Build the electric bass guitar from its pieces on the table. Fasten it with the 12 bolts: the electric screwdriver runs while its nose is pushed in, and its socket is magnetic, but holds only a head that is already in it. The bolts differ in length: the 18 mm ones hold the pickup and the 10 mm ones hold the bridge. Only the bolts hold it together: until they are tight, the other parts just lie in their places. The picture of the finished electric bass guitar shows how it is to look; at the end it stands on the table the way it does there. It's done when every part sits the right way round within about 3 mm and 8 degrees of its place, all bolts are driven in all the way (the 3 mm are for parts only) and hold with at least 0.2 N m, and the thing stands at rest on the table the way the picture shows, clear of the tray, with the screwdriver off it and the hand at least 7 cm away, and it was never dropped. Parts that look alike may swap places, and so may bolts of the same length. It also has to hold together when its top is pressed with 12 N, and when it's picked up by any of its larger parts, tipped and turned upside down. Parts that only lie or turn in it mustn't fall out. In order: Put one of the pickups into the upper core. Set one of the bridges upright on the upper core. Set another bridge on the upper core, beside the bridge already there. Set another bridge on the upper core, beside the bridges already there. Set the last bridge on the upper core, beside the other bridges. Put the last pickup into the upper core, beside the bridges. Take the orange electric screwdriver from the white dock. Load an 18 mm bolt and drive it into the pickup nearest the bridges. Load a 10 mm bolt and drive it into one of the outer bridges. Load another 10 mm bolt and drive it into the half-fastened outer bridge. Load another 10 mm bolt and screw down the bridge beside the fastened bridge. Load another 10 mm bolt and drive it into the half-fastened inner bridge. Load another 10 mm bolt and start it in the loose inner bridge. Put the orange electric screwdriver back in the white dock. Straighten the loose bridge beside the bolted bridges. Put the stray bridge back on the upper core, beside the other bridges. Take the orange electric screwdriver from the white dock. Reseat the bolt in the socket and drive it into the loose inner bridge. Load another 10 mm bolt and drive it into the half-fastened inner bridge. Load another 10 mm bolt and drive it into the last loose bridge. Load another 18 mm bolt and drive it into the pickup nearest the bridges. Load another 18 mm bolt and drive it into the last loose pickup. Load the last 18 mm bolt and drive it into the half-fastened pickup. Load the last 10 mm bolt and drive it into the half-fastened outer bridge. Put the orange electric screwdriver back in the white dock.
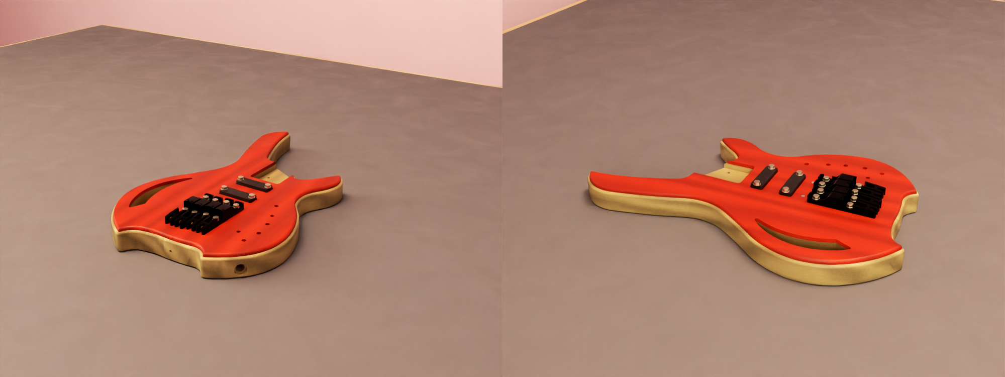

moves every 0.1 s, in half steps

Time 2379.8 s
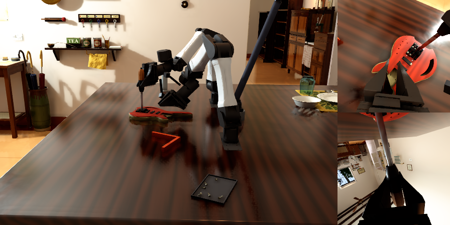C517 R466594652428515432569503427027 L492614637432571483477501597024

hold
hold
hold
hold
hold
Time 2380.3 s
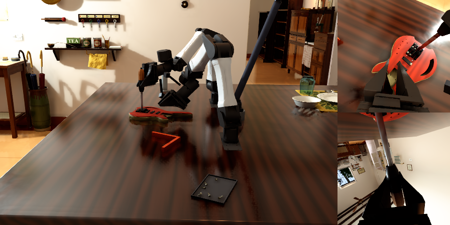C517 R466594652428515432569503427027 L492614637432571483477501597024

hold
hold
hold
hold
hold
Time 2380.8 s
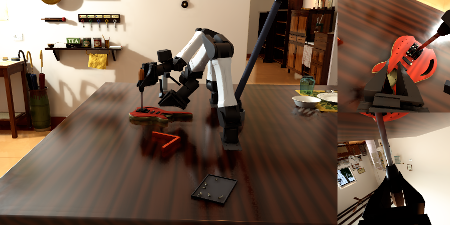C517 R466594652428515432569503427027 L492614637432571483477501597024

hold
hold
hold
hold
hold
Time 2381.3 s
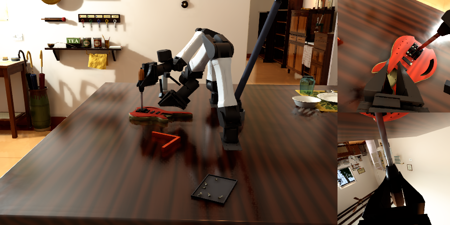C517 R466594652428515432569503427027 L492614637432571483477501597024

hold
hold
hold
hold
hold
